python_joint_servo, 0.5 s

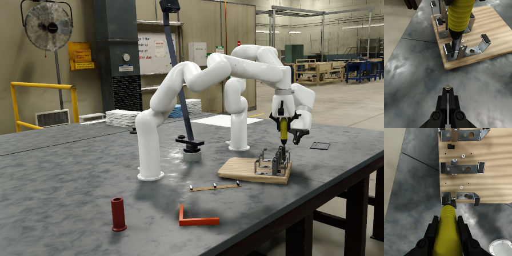R joints 28 39 36 72 -24 74 128, 463 167 207, 3 0 -100, -90 -43 -3, 33. L joints -20 0 8 141 50 53 -128, 458 297 118, 11 -60 -79, -98 -17 0, 3. Camera 1361 -1286 538, -71 68 -19, 69 72 -4
right.servo_j([0.488, 0.682, 0.626, 1.262, -0.418, 1.300, 2.234])
right.gripper.move(0.033)
left.servo_j([-0.345, -0.003, 0.137, 2.469, 0.869, 0.921, -2.237])
left.gripper.move(0.003)

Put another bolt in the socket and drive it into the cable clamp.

right.servo_j([0.518, 0.664, 0.621, 1.160, -0.401, 1.417, 2.218])
right.gripper.move(0.000)
left.gripper.move(0.000)
